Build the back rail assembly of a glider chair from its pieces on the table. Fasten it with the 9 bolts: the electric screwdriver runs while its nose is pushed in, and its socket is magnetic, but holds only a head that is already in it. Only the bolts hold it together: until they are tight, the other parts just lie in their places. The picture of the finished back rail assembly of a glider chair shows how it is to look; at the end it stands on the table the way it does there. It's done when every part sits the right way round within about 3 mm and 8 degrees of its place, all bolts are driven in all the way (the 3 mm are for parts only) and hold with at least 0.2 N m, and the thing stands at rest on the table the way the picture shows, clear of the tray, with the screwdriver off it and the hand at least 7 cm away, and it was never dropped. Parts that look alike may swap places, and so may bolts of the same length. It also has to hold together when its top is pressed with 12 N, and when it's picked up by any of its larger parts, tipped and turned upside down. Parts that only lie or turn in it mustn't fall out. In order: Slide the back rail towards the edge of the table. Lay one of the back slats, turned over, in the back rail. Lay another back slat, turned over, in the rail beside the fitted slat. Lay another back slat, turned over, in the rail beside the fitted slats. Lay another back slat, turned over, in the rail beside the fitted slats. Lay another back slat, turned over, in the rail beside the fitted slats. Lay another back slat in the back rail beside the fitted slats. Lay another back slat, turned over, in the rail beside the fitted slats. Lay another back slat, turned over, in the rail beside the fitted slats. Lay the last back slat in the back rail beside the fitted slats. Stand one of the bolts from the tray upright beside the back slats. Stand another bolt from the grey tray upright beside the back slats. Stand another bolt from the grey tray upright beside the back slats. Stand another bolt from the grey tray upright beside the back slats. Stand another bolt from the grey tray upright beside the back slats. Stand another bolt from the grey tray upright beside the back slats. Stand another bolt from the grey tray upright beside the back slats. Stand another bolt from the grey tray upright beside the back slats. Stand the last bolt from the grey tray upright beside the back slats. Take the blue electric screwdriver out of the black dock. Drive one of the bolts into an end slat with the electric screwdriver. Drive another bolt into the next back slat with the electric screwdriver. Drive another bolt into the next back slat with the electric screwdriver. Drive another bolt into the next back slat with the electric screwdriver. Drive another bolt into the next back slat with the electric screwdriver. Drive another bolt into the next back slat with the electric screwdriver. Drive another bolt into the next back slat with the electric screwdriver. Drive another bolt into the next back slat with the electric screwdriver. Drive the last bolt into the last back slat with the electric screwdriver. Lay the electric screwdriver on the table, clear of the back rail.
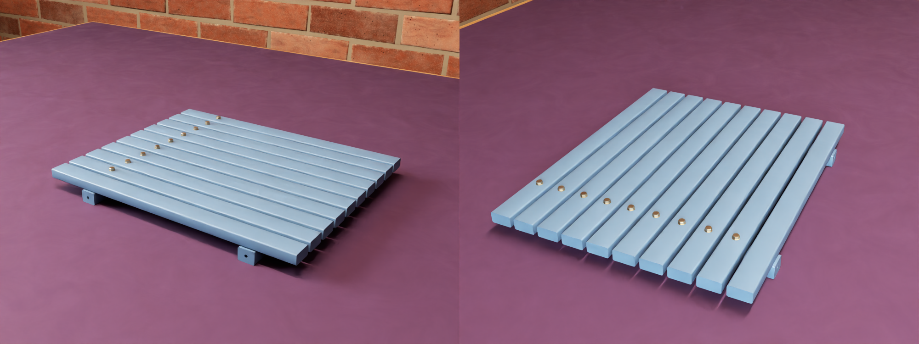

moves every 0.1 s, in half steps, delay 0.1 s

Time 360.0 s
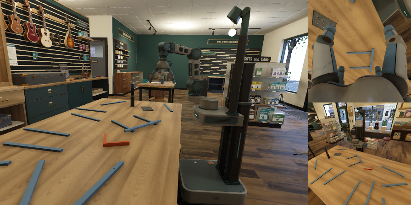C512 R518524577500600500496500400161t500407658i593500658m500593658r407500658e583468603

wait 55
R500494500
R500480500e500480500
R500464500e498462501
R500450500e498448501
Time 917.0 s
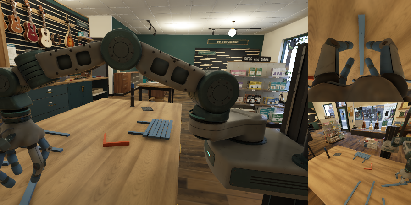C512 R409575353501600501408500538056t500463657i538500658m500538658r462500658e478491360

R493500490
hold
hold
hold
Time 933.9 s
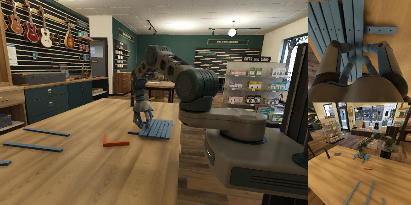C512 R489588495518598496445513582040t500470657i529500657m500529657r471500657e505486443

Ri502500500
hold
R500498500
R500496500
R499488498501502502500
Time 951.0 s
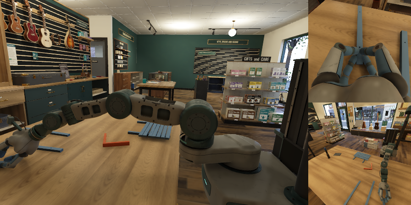C512 R354591396420559488530557576019t500486653i511500652m500524657r476500658e473531394

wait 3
R503504501
R507504501
R517504503
R534504502
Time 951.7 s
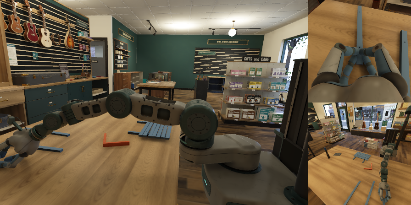C512 R355591396420559488530557576019t500486653i510500652m500524657r476500658e474529394

R552504503
R571504503
R582504503e542444486
R585502504
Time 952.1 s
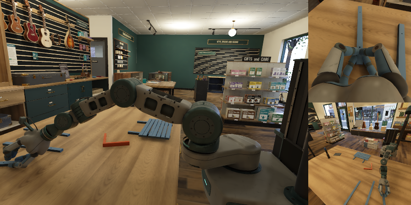C512 R368591397420558488530557576019t500486653i510500652m500524657r477500657e481517391

R583502505
R584502506
R586502506
R587504503
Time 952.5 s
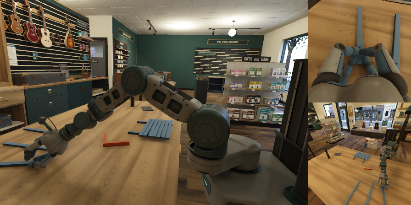C512 R386590398420558488530557576019t500486653i510500652m500524657r477500657e490507390

R588504505
R588504507
R587504507
R586504506e546476506
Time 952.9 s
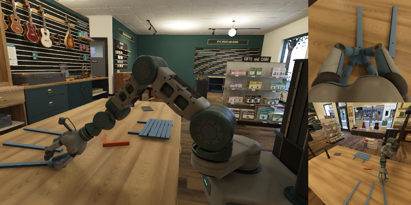C512 R404590399420558489530557576019t500486653i510500652m500524657r477500657e499500391

R585506504
R585506504
R586506506
R588506507
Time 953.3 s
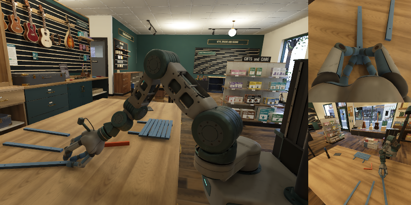C512 R422591400420558489530557576019t500486653i510500652m500524657r477500657e509495393

R588506507
R588504507
R588506507e552490514
R583506505
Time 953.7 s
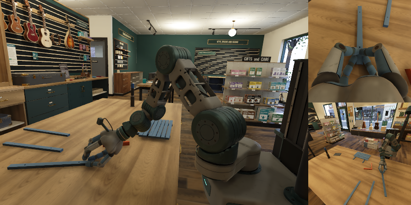C512 R440591402420559489531557576019t500486653i510500652m500524657r477500657e519492396

R574506504
R554506504
R535506504
R518506501
